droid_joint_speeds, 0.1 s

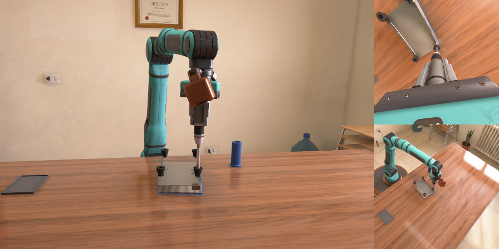R joints 19 9 86 0 85 33, 714 -224 236, 0 -1 -100, 79 61 0, 30. Base. Camera 1427 -801 418, -78 58 -21, 59 80 2

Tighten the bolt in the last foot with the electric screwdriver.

[0.00, 0.00, 0.00, 0.00, 0.00, 0.00, 0.82, 0.000, 0.000, 0.00]
